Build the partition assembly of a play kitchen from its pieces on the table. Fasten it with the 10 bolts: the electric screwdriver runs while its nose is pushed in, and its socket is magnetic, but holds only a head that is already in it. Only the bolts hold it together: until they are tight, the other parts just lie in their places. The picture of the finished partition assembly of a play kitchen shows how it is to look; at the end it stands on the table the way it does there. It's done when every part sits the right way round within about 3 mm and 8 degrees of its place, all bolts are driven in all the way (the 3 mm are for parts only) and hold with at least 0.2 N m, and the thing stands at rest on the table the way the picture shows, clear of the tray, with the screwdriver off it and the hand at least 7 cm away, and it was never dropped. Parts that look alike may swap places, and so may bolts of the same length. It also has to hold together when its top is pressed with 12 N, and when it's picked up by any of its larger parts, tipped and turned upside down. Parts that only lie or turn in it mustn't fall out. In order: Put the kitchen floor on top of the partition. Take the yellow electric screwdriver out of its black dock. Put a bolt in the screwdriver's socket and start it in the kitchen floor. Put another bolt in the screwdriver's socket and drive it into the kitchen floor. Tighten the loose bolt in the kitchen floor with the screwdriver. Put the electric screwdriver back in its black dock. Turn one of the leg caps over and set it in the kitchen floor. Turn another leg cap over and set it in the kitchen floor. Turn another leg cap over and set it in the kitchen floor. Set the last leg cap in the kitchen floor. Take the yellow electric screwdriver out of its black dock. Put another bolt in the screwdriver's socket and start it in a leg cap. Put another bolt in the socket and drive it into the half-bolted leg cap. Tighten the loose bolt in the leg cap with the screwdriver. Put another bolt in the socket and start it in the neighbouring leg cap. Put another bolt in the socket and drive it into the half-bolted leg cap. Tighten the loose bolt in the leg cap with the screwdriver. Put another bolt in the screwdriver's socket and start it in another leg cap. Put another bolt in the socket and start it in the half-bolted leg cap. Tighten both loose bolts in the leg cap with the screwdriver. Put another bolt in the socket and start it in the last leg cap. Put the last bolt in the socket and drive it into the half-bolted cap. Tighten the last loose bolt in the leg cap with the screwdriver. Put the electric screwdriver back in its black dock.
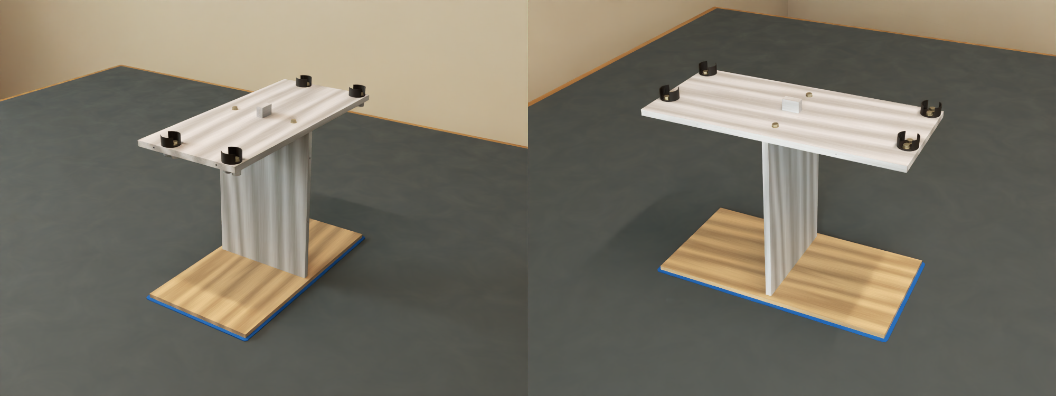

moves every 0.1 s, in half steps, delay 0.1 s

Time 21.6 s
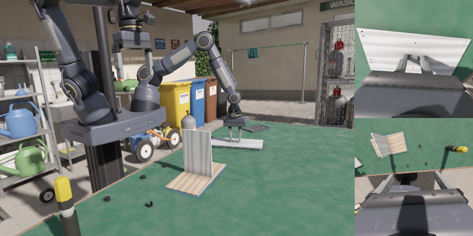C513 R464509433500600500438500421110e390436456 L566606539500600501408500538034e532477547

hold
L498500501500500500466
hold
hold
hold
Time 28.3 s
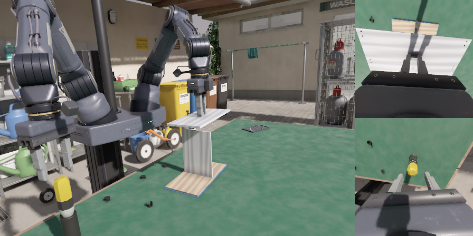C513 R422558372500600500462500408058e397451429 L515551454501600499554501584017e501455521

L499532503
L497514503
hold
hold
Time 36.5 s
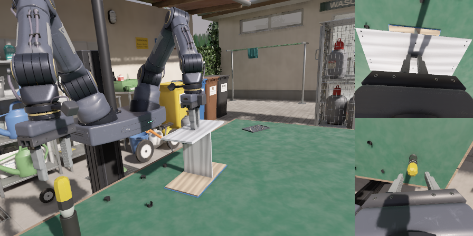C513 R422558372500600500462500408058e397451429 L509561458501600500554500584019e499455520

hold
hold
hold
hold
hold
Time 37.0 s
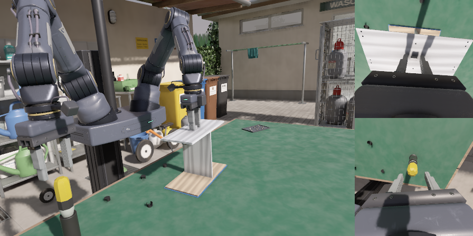C513 R422558372500600500462500408058e397451429 L509561458501600500554500584032e499455520

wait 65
R502510506
R507524506
R507536506
R504542505
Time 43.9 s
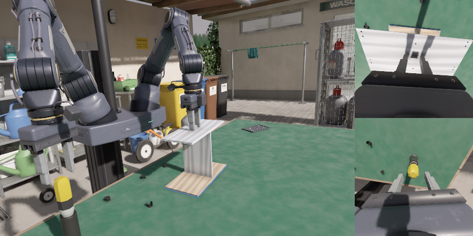C513 R424563372500600501462501408058e399453427 L509561458501600500554500584032e499455520

R500544504
R500544504
R500538504
R502534504
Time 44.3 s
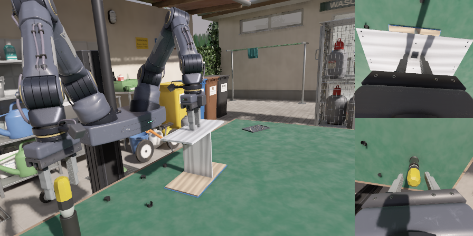C513 R424572373500600501462501408058e401457422 L509561458501600500554500584032e499455520

R501530502
R501526502
R499518503
R499512503
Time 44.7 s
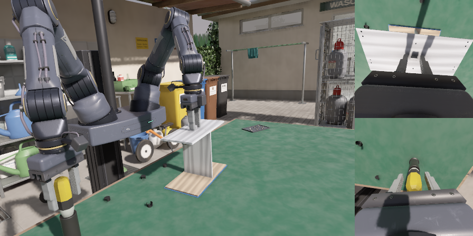C513 R424578373500600501462500408058e402460420 L509561458501600500554500584032e499455520

R499504503
hold
R499498503500500500460
R499498503500500500460
R501498502497500499460
hold
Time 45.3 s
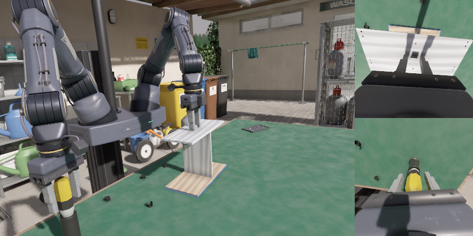C513 R423579373500600501462501408058e402461419 L509561458501600500554500584032e499455520

R499496503500500500500
hold
R501498502
R502498504500500500460
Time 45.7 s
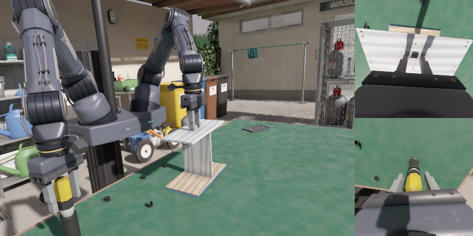C513 R423579373500600500462500408043e402461419 L509561458501600500554500584032e499455520

R502498504500500500465
hold
hold
hold
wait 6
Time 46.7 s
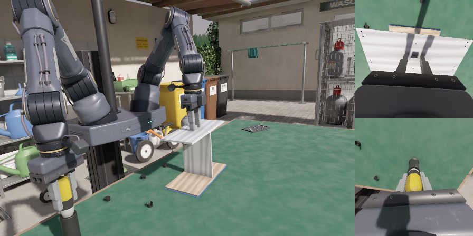C513 R424579373500600500462500408033e402461419 L509561458501600500554500584032e499455520

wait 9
R499490503 L501492502
R501478502 L501480502
R500454500 L499462503
R498428501 L497448503
R498408501 L497446503
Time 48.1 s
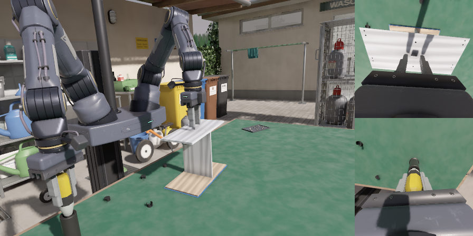C513 R424573372500600500462500408033e400456423 L509556458501600500554500584032e498452523

R499396503 L499454503
R499388503 L502470504
R496384502
R498380501
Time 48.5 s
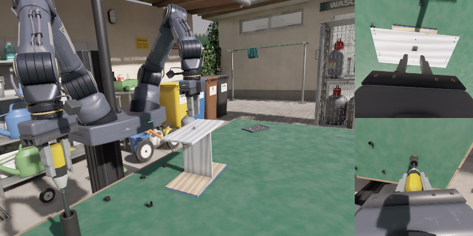C513 R423552373500600500462501408033e396447433 L509548458501600500554500584032e497450525

R499380503 L499500503
R501388502
R503402501
R503422503
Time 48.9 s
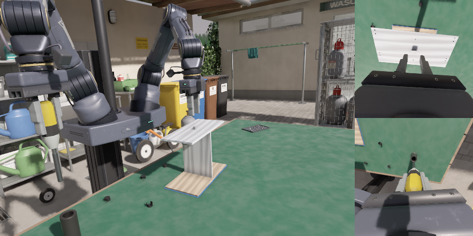C513 R423528372500600500462500408033e392442440 L509548458501600500554500584032e497450525

R503440503
R502462504
hold
R499494503
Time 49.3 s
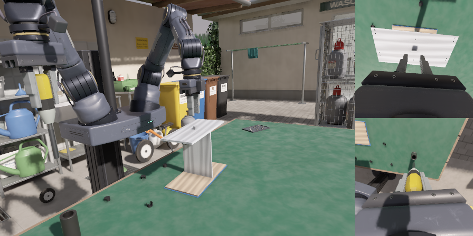C513 R424518372500600500462501408033e392441442 L509548458501600500554500584032e497450525

hold
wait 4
B500501500
B501508500
B502521500
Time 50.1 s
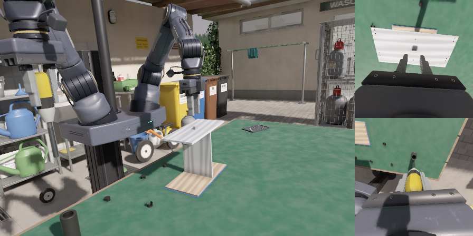C513 R424518372500600501462501408033e393441443 L509548458501600500554500584032e498450526

B504536500
B505548500
B506556501
B507560501
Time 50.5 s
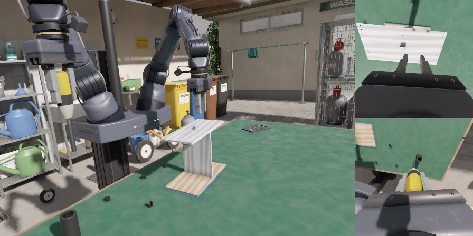C513 R436518384500600500462500408033e405441456 L521548470501600500554500584032e511450540

B507562500
B507560500
B505552501
B504541501
